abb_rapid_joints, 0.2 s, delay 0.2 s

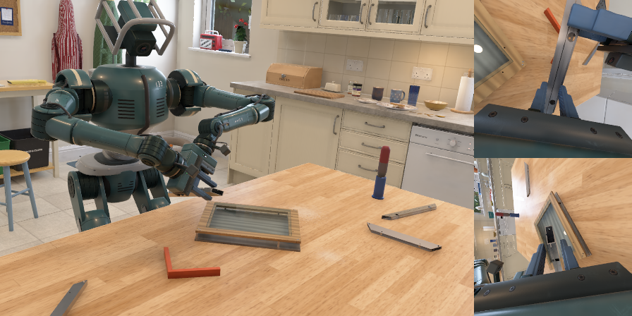R joints 87 31 -94 70 -44 51 3, 589 -36 177, 9 79 -61, 33 -60 -73, 29. L joints 87 31 -95 108 69 -44 87, 481 -37 149, 34 -59 -74, -8 -80 60, 23. Torso joints 336. Base. Camera 1543 -730 614, -74 61 -28, 62 78 7
T_ROB_R: MoveAbsJ [87.1,31.1,-94.3,69.8,-44.2,51.1,2.6], vmax, fine, tool0;
T_ROB_R: g_MoveTo 29.5;
T_ROB_L: MoveAbsJ [86.8,30.9,-95.3,107.7,69.1,-44.1,86.7], vmax, fine, tool0;
T_ROB_L: g_MoveTo 23.1;
Set_torso [336.2];
Set_base [0.0,0.0,0.0];

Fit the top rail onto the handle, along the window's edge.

T_ROB_R: MoveAbsJ [88.2,33.6,-93.7,70.8,-43.8,53.2,2.5], vmax, fine, tool0;
T_ROB_L: MoveAbsJ [86.9,30.9,-95.3,107.7,69.0,-44.1,86.8], vmax, fine, tool0;
T_ROB_L: g_MoveTo 0.7;
